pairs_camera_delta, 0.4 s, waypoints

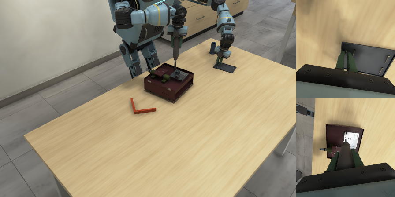R 171 -321 1554, 0 79 62, 96 16 -22, 36. L 528 -267 1931, -12 72 69, 77 50 -39, 9. Base. Camera 1768, 0 -78 -62

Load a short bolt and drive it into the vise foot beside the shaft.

R: position x=+0 y=+3 z=+1 rotation rx=+0.1 ry=+0.0 rz=-0.1 grip=-36 | L: position x=+4 y=+1 z=-1 rotation rx=-1.5 ry=+1.3 rz=-1.7 grip=+1 | base forward=+0 left=+0 turn_left=+0.0
